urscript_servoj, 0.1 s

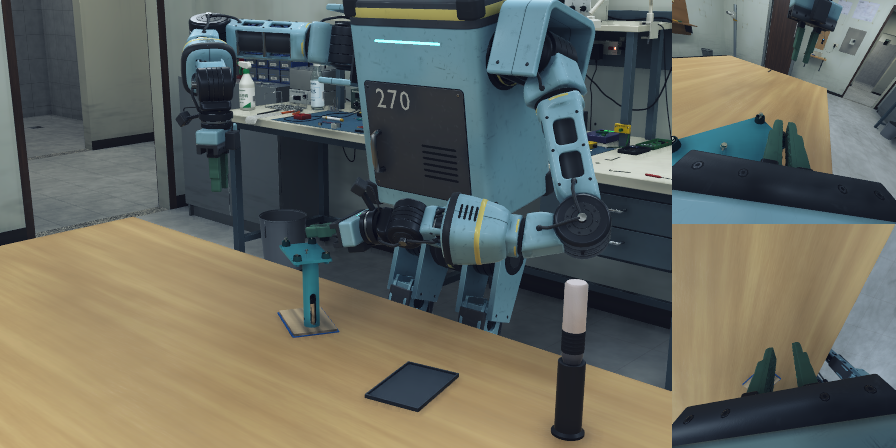R joints 109 62 -112 122 87 -76 -60, 366 -289 231, 0 0 -100, -86 -50 0, 24. L joints 28 34 -62 115 71 -18 141, 321 -49 167, 26 -95 -20, -96 -27 2, 6. Torso joints 511. Base. Camera 1469 1200 650, -67 -69 -27, -72 70 -1
servoj([1.9105, 1.0765, -1.9625, 2.1326, 1.5194, -1.3310, -1.0556]) # right
rq_move(199) # right
servoj([0.4839, 0.5950, -1.0780, 2.0010, 1.2326, -0.3063, 2.4672]) # left
rq_move(241) # left
set_torso([0.511])
set_base([0.000, 0.000, 0.0000])

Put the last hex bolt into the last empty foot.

servoj([0.4833, 0.5989, -1.0807, 2.0015, 1.2376, -0.3027, 2.4627]) # left
rq_move(255) # left
